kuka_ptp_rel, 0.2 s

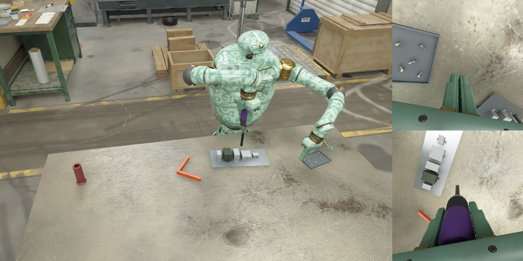R joints 132 28 -98 79 -111 126 -109, 553 -164 337, 0 0 -100, 90 44 0, 37. L joints 89 45 -88 92 118 -81 85, 552 183 53, 0 -35 -94, 33 -89 33, 2. Torso joints 227. Base. Camera 1588 -602 1090, -79 17 -59, 20 98 1

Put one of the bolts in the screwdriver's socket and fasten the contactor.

R: PTP_REL {A1 -0.14, A2 -1.30, A3 -0.05, A4 -0.61, A5 0.52, A6 -0.53, A7 -3.38}
R: GRIP(20.4)
L: PTP_REL {A1 -2.04, A2 -1.79, A3 1.58, A4 0.46, A5 1.82, A6 7.90, A7 7.58}
L: GRIP(0.0)
